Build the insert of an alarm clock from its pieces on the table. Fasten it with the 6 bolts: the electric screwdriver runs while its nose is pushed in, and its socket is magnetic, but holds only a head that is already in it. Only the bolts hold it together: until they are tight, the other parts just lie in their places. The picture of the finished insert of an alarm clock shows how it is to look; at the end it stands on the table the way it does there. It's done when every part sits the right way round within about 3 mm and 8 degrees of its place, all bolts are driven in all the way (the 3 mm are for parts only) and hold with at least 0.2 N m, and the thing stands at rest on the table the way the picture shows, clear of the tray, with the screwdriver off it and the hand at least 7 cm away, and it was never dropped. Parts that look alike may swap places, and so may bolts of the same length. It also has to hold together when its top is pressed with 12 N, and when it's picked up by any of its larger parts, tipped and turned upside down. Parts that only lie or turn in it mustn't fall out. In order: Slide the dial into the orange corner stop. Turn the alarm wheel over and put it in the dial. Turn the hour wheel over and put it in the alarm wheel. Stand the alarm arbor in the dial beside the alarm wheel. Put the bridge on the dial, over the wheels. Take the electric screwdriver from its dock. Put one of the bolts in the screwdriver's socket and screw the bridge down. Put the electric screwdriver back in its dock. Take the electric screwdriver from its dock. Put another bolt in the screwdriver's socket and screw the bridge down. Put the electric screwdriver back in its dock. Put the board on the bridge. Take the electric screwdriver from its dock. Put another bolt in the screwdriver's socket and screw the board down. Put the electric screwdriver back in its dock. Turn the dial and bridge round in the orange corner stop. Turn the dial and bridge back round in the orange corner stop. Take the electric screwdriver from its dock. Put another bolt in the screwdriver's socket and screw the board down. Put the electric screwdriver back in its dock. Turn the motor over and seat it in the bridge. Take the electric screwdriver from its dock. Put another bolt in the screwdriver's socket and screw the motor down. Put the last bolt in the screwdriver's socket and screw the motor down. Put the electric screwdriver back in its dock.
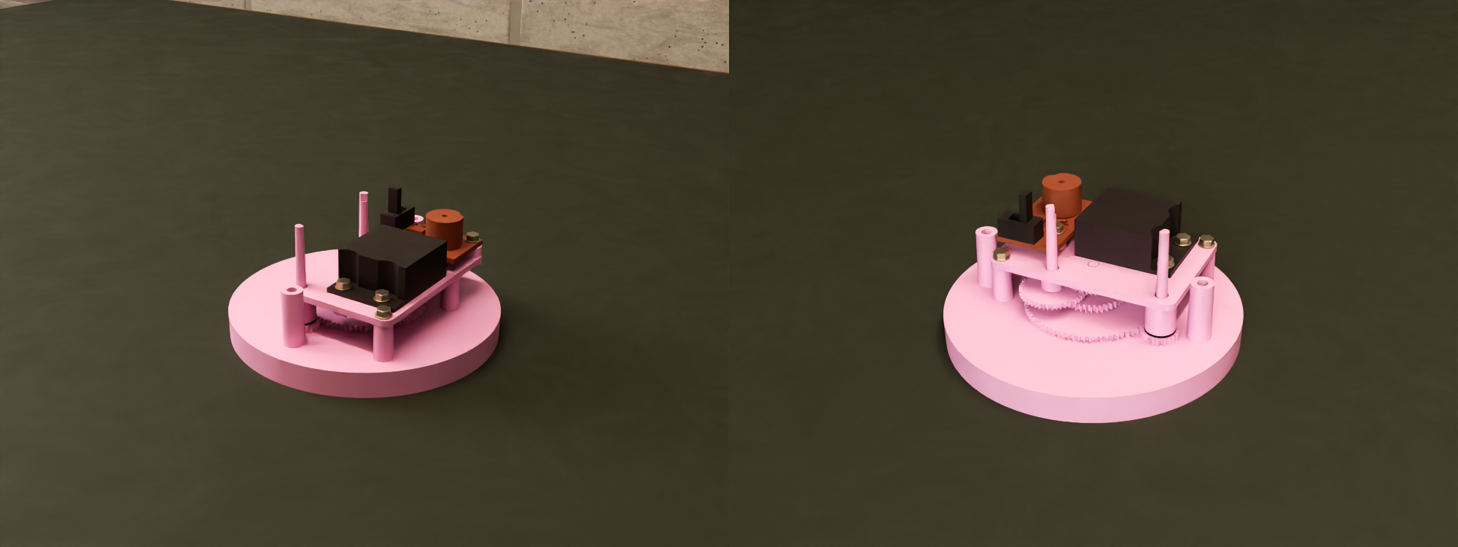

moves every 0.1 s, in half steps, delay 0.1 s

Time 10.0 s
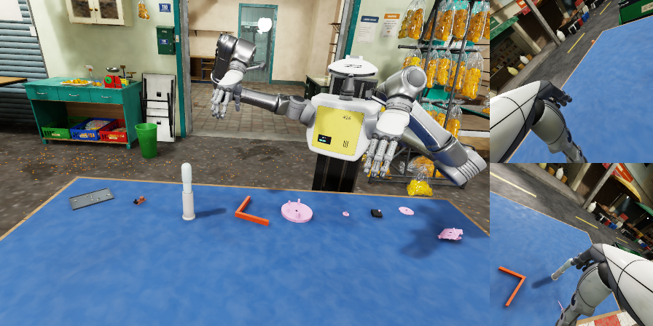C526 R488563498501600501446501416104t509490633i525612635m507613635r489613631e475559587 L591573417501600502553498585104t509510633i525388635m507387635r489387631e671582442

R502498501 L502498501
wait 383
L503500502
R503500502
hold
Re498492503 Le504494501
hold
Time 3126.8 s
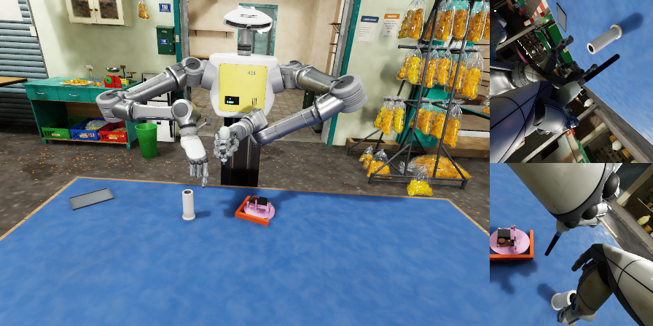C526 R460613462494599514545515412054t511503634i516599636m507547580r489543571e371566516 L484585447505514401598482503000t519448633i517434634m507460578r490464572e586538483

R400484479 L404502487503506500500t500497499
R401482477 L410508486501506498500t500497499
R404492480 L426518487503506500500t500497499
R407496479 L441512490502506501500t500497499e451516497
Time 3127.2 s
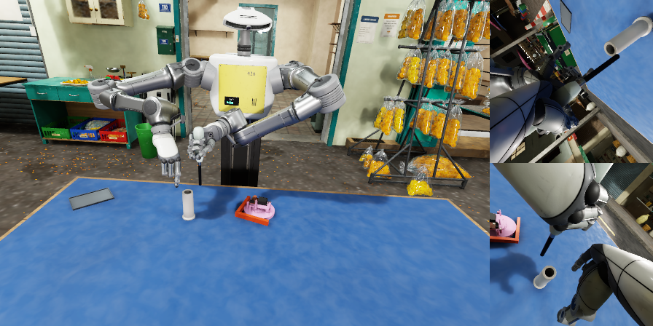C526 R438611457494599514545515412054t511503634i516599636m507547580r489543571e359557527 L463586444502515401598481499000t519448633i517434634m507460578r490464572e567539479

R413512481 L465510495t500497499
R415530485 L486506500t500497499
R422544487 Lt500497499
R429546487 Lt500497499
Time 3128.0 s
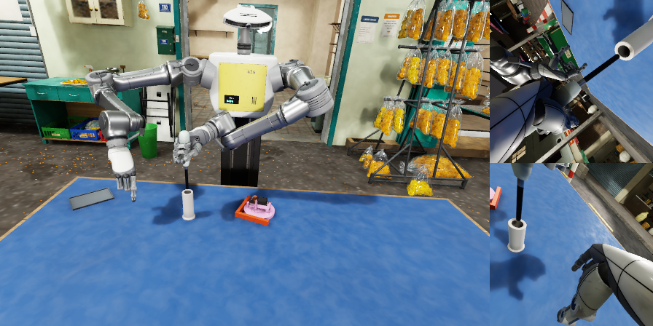C526 R405623450494599514545515412054t511503634i516599636m507547580r489543571e352552540 L453589442500515401598481497000t519448633i517434634m507460578r490464572e560542478

R499498502 Lt500497499
Lt500497499
Lt500497499
R503498502 Lt500497499
Lt500497499
Lt500497499
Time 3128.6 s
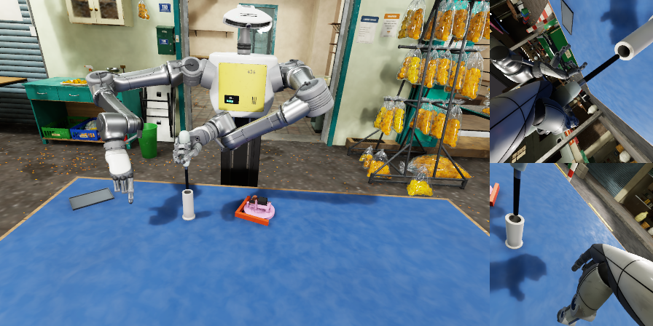C526 R403624449494599514545515412054t511503634i516599636m507547580r489543571e352553540 L453589442500515401598481497000t519448633i517434634m507460578r490464572e560542478

Lt500497499
Lt500497499
Lt500497499
Lt500497499
Lt500497499
Lt500497499
Lt500497499
Lt500497499
Lt500497499
Lt500497499
Lt500497499
L500500503t500497499
L502504504t500497499
L502510504t500497499
L503516502t500497499
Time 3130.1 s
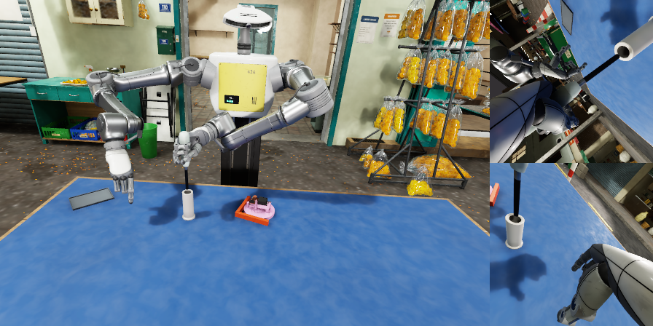C526 R403624449494599514545515412054t511503634i516599636m507547580r489543571e352553540 L453590442500515401598481497000t519448633i517434634m507460578r490464572e560543478

L503518502t500497499
L503518502t500497499
L503516502t500497499
L503512502t500497499
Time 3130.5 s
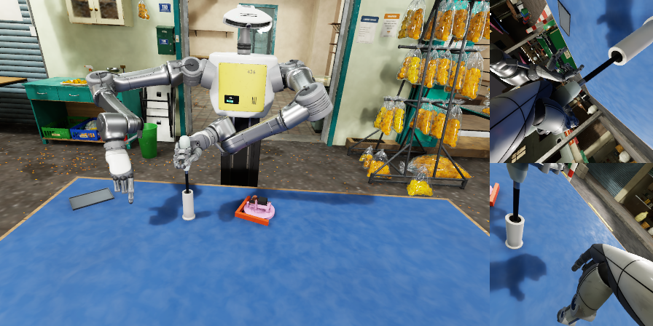C526 R403624449494599514545515412054t511503634i516599636m507547580r489543571e352553540 L453594442500515401598481497000t519448633i517434634m507460578r490464572e559546479

Lt500497499
Lt500497499
Lt500497499
Lt500497499
Lt500497499
Lt500497499
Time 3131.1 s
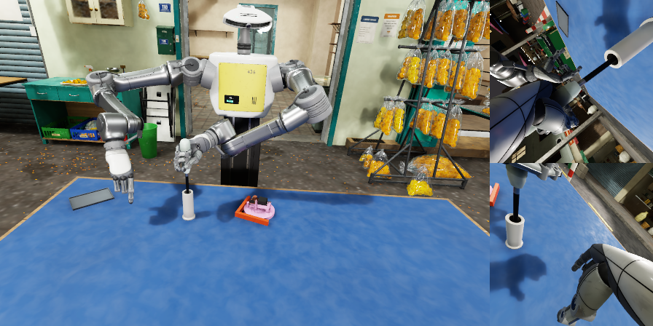C526 R403624449494599514545515412054t511503634i516599636m507547580r489543571e352553540 L454596442500515401598481497000t519448633i517434634m507460578r490464572e559548479

Lt500497499
Lt500497499
L502502501t500497499
L502510501t500497499
L502524501t500497499e493516503
L502538504t500497499
L502548504t500497499
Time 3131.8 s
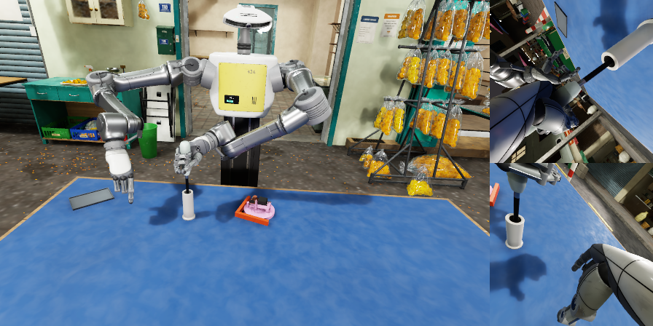C526 R403624449494599514545515412054t511503634i516599636m507547580r489543571e352553540 L453599442500515401598481497000t519448633i517434634m507460578r490464572e559550479

L504558505t500497499e491544509
L502554504t500497499
L502546504502500501500t500497499
L503532502t500497499
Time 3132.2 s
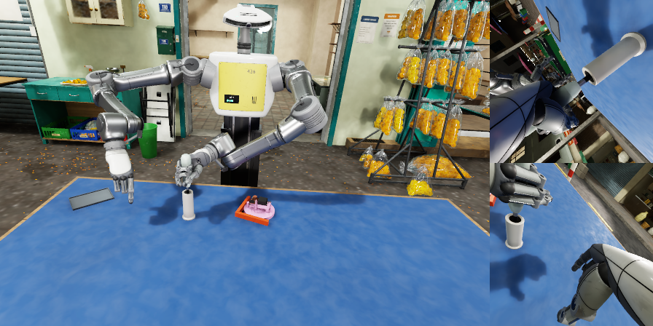C526 R403624449494599514545515412054t511503634i516599636m507547580r489543571e352552540 L454611442500515401598481497000t519448633i517434634m507460578r490464572e557559481

L502520501t500497499
L500510503t500497499
L502504504t500497499
Lt500497499
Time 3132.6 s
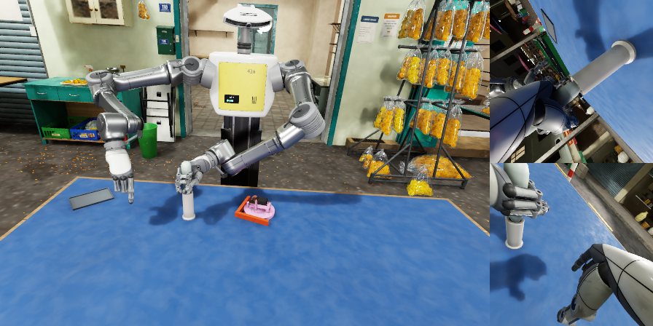C526 R403624449494599514545515412054t511503634i516599636m507547580r489543571e352552540 L453616442500515401598481497000t519448633i517434634m507460578r490464572e557563482

Lt500497499
Lt500497499
Lt500497499
Lt500497499
Lt500497499
Lt500497499
L502500504t500497499e494498498
L502502504t500497499
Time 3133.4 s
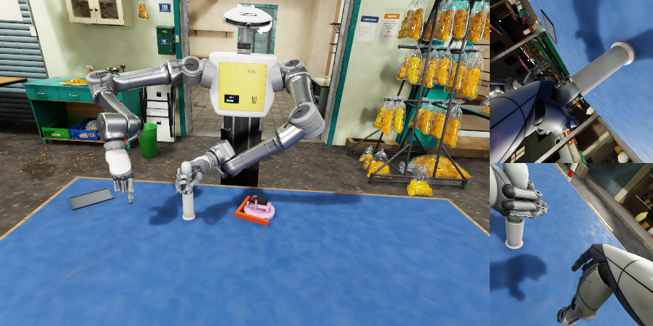C526 R403624449494599514545515412054t511503634i516599636m507547580r489543571e352552540 L454617443500515401598481497000t519448633i517434634m507460578r490464572e557564482

L500504503t500497499
L502504501t500497499
Lt500497499
L502502504t500497499
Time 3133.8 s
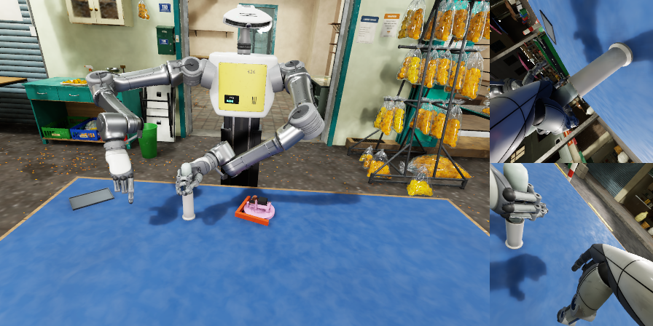C526 R403624449494599514545515412054t511503634i516599636m507547580r489543571e352553540 L454618442500515401598481497000t519448633i517434634m507460578r490464572e557564482

L500504503t500497499
L502498501t500497499
Lt500497499
Lt500497499
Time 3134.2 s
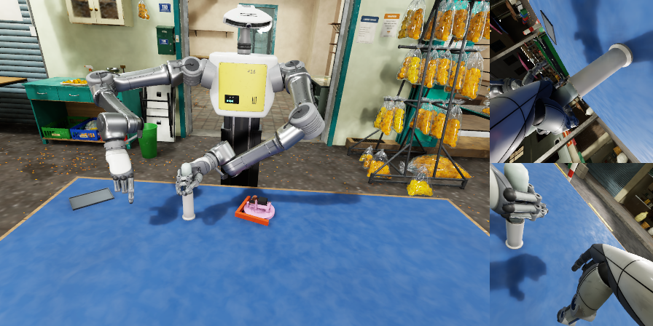C526 R403624449494599514545515412054t511503634i516599636m507547580r489543571e352553540 L454618442500516401598481497000t519448633i517434634m507460578r490464572e557564482

Lt500497499
Lt500497499
Lt500497499
Lt500497499
Lt500497499
Lt500497499
Lt500497499
Lt500497499
Lt500497499
Lt500497499
Lt500497499
Lt500497499
Lt500497499
Lt500497499
Lt500497499
Lt500497499
Lt500497499
Lt500497499
Lt500497499
Lt500497499
Lt500497499
Lt500497499
Lt500497499
Lt500497499
Lt500497499
Lt500497499
Lt500497499
Lt500497499
Lt500498499i500501500
Lt498508502i500494502m500498506r499497497
Lt495528505i501478505m498488532r499500513
Lt492549502i504464502m498461552r497476549
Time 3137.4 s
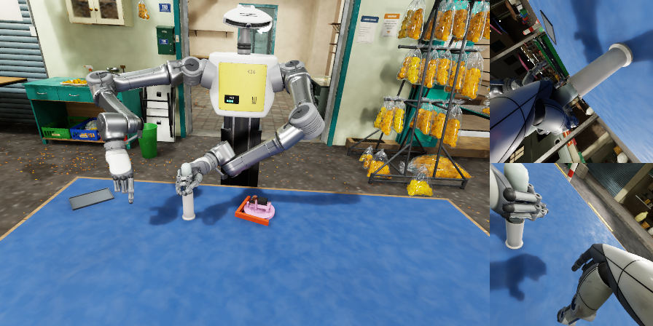C526 R403624449494599514545515412054t511503634i516599636m507547580r489543571e352553540 L453618442500516401598481497000t519449633i517433635m507460578r490464572e557564482

Lt493546500i505469500m495436549r496440558
Lt495534496i506478497m500442525r498432542
Lt497519496i505488498r501446512
Li503493498m503486499
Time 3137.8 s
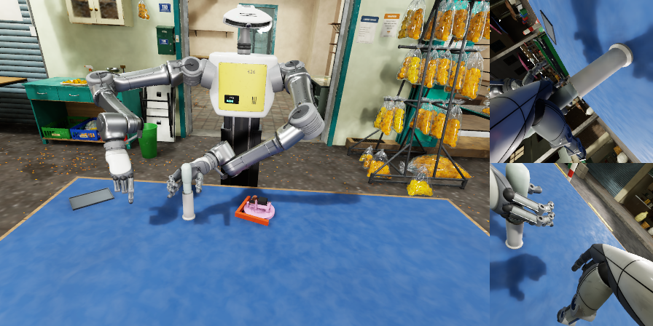C526 R403624449494599514545515412054t511503634i516599636m507547580r489543571e352553540 L453618443500516401598481497087t510501636i522394637m503401636r486413632e557564482

Lr501489498
Lm501497500
L503496507
L504494515
